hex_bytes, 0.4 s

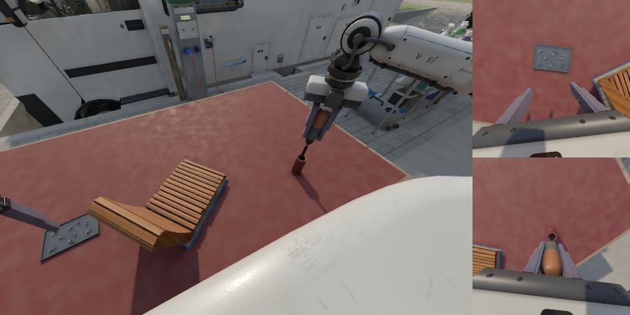R 244 341 383, 0 100 0, 94 0 -34, 34. L -479 396 79, 0 100 -1, 69 0 72, 100. Base. Head -25 50. Camera 547, 0 77 64, 100 0 0

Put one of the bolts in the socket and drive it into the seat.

6F960B4B48037EE5B4FFF89E87BB337FF7F57CD382800800800800800
